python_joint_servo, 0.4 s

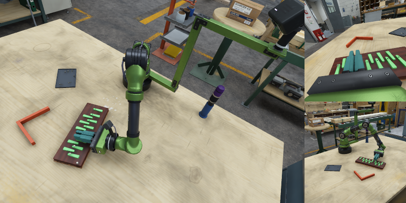R joints -27 58 8 91 -116 112 -66, 465 46 827, 35 -92 -17, -94 -35 0, 6. Camera 654 378 1460, -62 -24 -74, -53 83 18
arm.servo_j([-0.468, 1.019, 0.132, 1.589, -2.028, 1.961, -1.148])
arm.gripper.move(0.006)

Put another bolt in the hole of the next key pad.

arm.servo_j([-0.469, 1.031, 0.132, 1.591, -2.034, 1.952, -1.131])
arm.gripper.move(0.000)
